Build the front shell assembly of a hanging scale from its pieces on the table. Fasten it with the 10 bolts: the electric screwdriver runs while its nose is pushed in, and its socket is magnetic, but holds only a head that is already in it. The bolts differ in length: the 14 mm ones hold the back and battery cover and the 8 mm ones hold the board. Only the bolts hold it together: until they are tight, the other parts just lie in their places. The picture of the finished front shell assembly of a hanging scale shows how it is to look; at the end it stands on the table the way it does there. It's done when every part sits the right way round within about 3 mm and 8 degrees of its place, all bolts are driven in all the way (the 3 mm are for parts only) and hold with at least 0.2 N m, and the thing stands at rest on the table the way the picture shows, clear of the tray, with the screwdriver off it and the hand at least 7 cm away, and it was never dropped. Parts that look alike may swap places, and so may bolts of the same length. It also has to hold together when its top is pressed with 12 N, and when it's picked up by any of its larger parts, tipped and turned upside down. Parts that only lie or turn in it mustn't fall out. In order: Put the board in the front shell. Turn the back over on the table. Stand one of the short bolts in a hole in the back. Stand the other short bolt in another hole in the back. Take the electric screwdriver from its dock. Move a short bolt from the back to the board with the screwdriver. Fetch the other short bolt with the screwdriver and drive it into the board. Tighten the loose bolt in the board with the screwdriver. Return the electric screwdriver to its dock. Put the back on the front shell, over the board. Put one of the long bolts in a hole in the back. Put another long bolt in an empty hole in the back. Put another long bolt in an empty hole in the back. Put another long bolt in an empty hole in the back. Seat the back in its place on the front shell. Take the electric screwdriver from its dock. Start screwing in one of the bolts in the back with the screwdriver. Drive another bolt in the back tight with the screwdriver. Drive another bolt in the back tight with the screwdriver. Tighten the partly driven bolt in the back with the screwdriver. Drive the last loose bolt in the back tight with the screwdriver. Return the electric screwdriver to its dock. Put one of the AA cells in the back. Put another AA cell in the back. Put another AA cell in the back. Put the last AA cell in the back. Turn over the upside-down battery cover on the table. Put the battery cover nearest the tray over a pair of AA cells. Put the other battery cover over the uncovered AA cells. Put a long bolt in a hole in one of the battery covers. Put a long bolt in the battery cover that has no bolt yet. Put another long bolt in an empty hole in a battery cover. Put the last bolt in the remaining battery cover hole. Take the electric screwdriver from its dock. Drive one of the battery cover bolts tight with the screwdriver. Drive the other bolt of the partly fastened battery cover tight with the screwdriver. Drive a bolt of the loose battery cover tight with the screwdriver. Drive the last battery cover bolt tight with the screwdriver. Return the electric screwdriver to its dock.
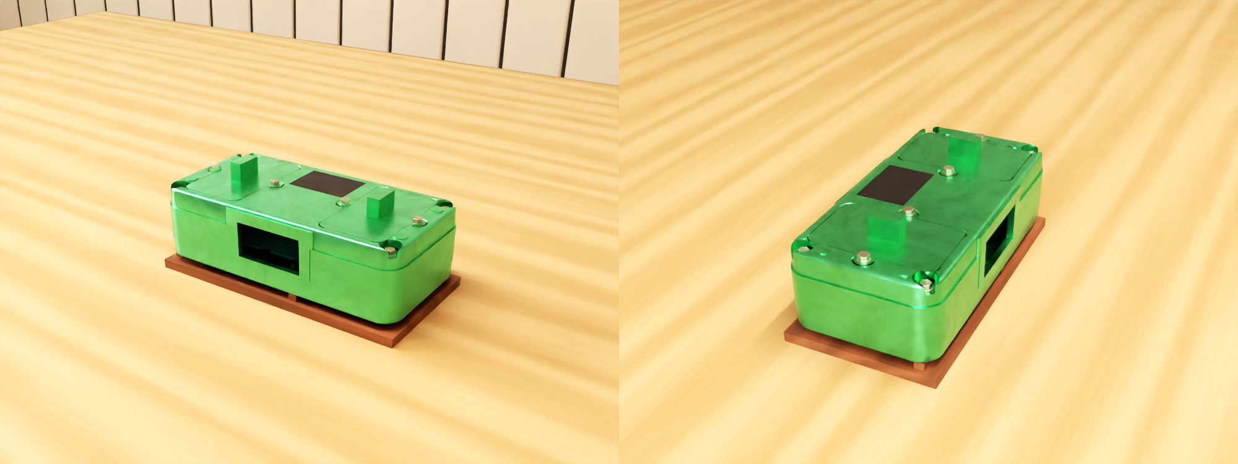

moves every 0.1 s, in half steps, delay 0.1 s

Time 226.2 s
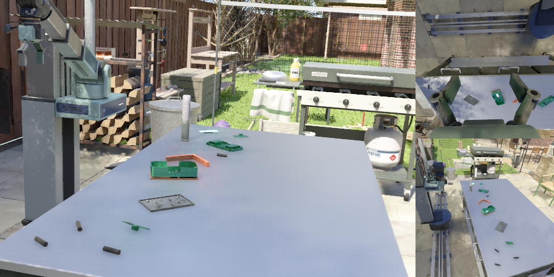C513 R348547688501600498521501598096e349500711

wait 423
R503500499
R510502500
R523506501500498500460
R544510503500498500460
R566514506500496500460
R590518510500494500474
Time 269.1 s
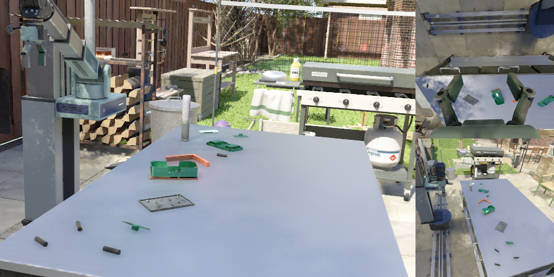C513 R351548688501600498521501598075e352500711

R606522514500494500500
R623526518500492500500
R631528521500492500500
R635530526500492500500
R634530530500492500500
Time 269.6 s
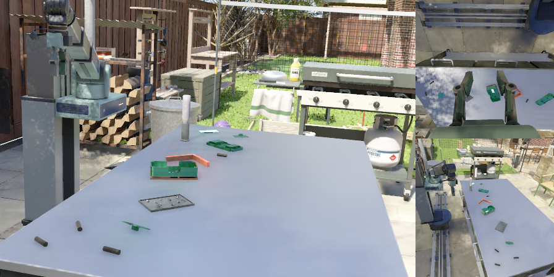C513 R373552691501600499516501599049e371505714

R632530536501492498500
R630530540501492498500
R630528544499492497500
R626528549498492499500
R626528553498492499500
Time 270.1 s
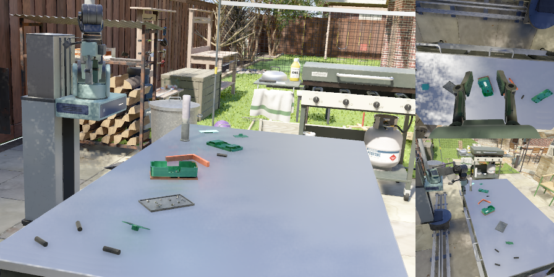C513 R401559699501600499511501599049e395510721

R624530560500492500500
R623530564501492498500
R620528569501492498500
R615528573501492498500
R613528576500490500500
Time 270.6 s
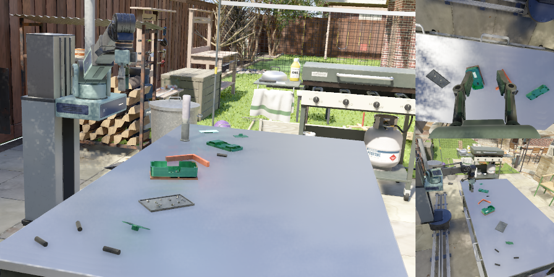C513 R427565711501600499505501600049e418516733

R612528581500490500500
R610528584500492500500
R608528587501492498500
R605530590501492498500
R602528595501492498500
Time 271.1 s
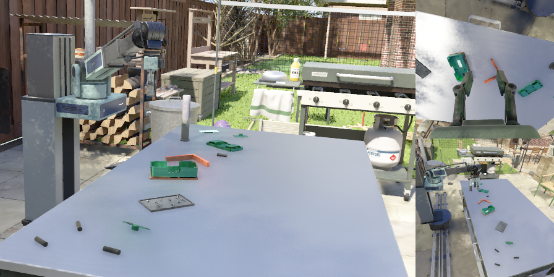C513 R450571729501600499498501600050e438521749

R597528599500490500500
R592526603500490500500
R589528604501490498500
R585528606501492498500
R583528609501492498500
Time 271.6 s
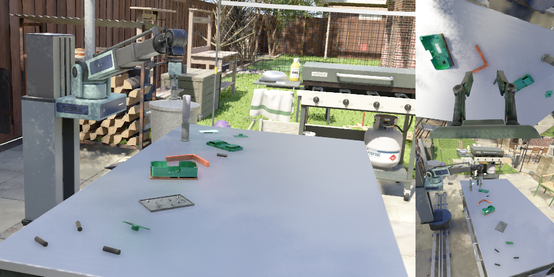C513 R471577750501600499492501600049e455527767

R578528613500492500500
R576528616500490500500
R569528619501490498500
R563526622501490498500
R557526626501492498500
